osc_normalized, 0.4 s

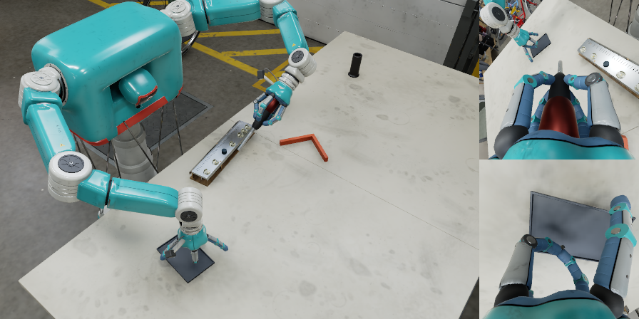R 558 -237 24, -1 0 -100, -75 66 0, 0, tips 0 -5 109, 87 0 115, 0 4 109, -88 0 115. L 488 158 225, -12 -78 -61, -99 6 13, 22, tips 0 19 121, 18 0 122, 0 -17 122, -18 0 121. Base. Camera 1098 -713 1091, -45 56 -70, 78 63 0

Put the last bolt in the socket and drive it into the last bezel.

[-0.010, 0.020, 0.008, 0.008, -0.009, 0.056, 1.00, 0.000, 0.000, 0.000, 0.000, 0.000, 0.000, 0.000, 0.000, 0.000, 0.000, 0.000, 0.000, 0.002, -0.005, -0.001, 0.000, 0.000, 0.000, 0.88, 0.000, 0.000, 0.000, 0.000, 0.000, 0.000, 0.000, 0.000, 0.000, 0.000, 0.000, 0.000, 0.000, 0.000, 0.000]
